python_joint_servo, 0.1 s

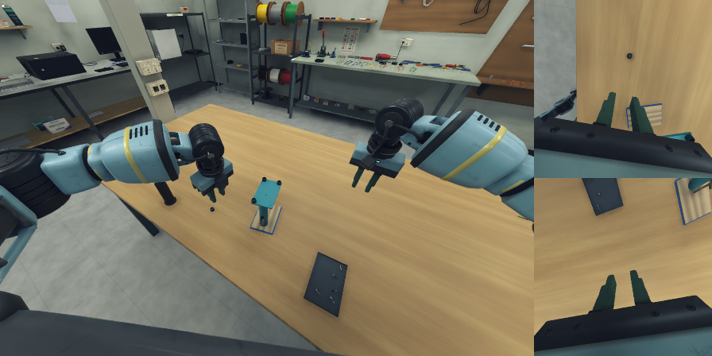R joints 104 37 -76 84 -97 99 -109, 570 -230 222, 0 1 -100, 43 90 1, 26. L joints 106 39 -90 98 -102 89 -62, 532 208 166, 9 10 -99, 85 -52 3, 26. Torso joints 443. Base. Camera 175 9 600, 72 8 -69, 11 -99 0
right.servo_j([1.822, 0.642, -1.318, 1.460, -1.698, 1.720, -1.901])
right.gripper.move(0.026)
left.servo_j([1.859, 0.673, -1.566, 1.703, -1.785, 1.560, -1.085])
left.gripper.move(0.026)
torso.move(0.443)
base.move(0.000, 0.000, 0.000)

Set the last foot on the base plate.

left.servo_j([1.788, 0.682, -1.561, 1.558, -1.784, 1.484, -1.092])
